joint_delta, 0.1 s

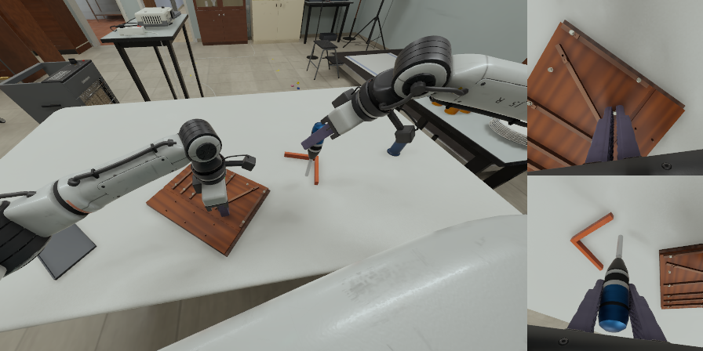R joints 101 81 -92 130 -100 68 -147, 460 -285 182, 51 18 -84, -33 95 0, 37. L joints 72 12 -80 94 72 -97 163, 419 -5 33, 1 0 -100, -99 11 -1, 6. Torso joints 290. Base. Head -20 50. Camera 142 -26 494, 60 -22 -77, -34 -94 0

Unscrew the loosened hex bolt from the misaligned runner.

R501500501501501502500490 L498501501500500502503515 B500500500
